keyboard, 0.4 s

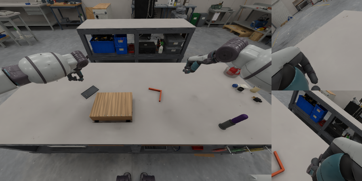R 372 416 503, 0 100 0, -26 0 97, 0, tips 47 80 126, 30 52 79, 8 50 81. L -487 536 553, -4 100 0, 100 4 -5, 0, tips 24 -44 133, 27 -73 136, 9 -55 93. Base. Head 0 50. Camera 711, 0 77 64, 100 0 0

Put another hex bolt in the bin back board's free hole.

L> a2 f79 w3
